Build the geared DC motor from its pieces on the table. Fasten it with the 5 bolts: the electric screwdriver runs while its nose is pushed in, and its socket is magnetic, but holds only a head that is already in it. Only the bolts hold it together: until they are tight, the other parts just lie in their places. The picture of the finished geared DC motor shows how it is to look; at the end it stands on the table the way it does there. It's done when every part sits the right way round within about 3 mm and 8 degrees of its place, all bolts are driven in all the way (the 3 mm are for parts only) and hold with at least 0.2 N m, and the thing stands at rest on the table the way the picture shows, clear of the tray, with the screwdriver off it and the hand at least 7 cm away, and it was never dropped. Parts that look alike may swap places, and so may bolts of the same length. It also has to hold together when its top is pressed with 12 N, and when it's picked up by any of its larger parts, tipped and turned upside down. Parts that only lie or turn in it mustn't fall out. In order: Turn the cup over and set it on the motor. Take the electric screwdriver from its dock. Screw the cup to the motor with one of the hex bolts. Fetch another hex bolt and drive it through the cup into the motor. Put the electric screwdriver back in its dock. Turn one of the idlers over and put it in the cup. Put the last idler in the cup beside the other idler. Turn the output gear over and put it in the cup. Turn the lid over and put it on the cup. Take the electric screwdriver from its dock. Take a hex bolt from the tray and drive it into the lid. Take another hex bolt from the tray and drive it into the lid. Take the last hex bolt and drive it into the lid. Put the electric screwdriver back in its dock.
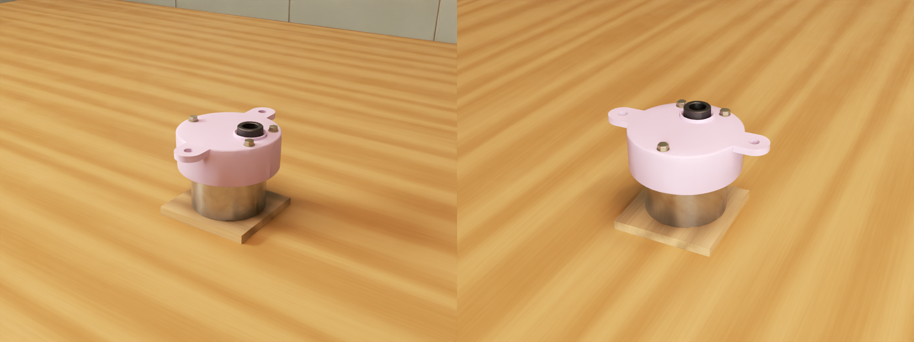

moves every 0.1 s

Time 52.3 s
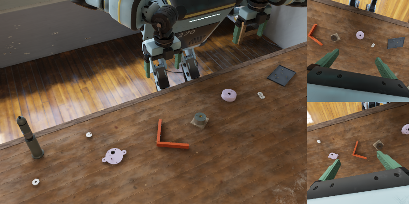C545 R510667452500600500590500544110e442609490 L593652487500600500589500545110e650627529

hold
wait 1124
B500498500
B500494500
B499488500
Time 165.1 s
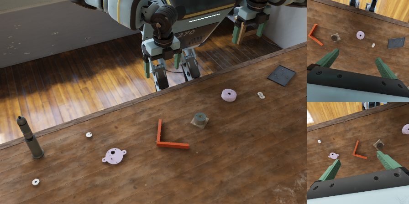C545 R509667452500600500590500544110e442609490 L592652486500600500589500545110e649627529

B498483500
B498478500
B498473500
B498470500
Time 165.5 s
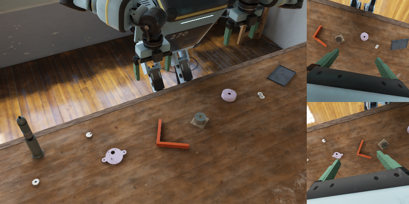C545 R499667448500600500590500544110e433609486 L582652482500600500589500545110e640627525

B498467500
B497465500
B497464500
B497465499
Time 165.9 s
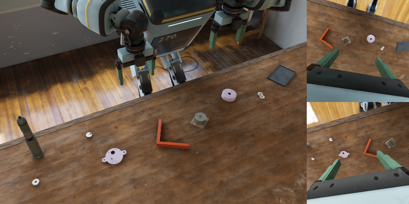C545 R484667442500600500590500544110e419609481 L567652476500600500589500545110e626627520

B497466499
B497467500
B498469500
B498472500
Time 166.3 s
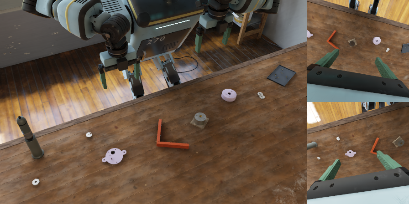C545 R471667437500600500590500544110e405609475 L554652471500600500589500545110e613627514

B498477500
B499482500
B499487500
B499492500
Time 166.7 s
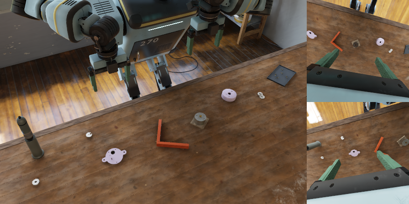C545 R464667434500600500590500544110e397609472 L547652468500600500589500545110e605627511

hold
hold
hold
hold
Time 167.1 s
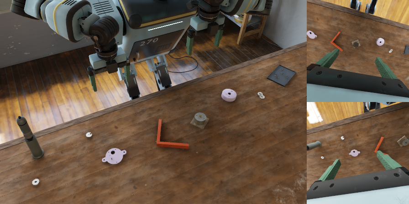C545 R464667434500600500590500544110e397609472 L547652468500600500589500545110e604627511

hold
hold
hold
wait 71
R498500500500501500500
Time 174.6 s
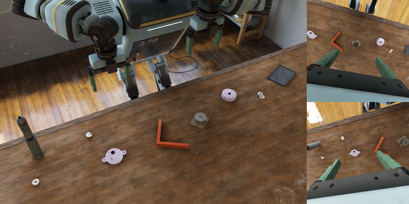C545 R464667434500600500590500544110e397609472 L547652468500600500589500545110e604627511

R496500499500502499500
R494499498500502499500
R491499497500503499500e493502505
R489500497499505498500
